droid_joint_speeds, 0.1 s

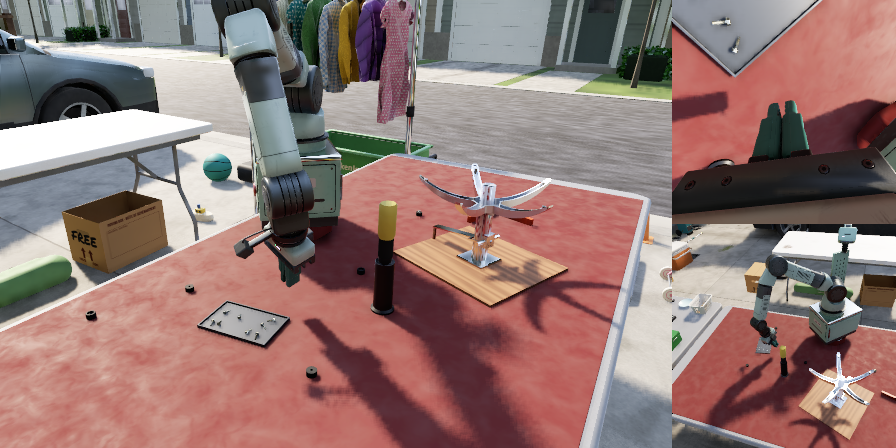R joints 113 55 19 107 -24 46 -109, -60 -401 71, 4 39 -92, -51 80 32, 6. Camera -134 -1239 548, 18 90 -40, 98 -19 1

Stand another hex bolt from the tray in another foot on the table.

[-0.21, 0.02, -0.12, -0.09, 0.29, 0.25, 0.54, 1.00]
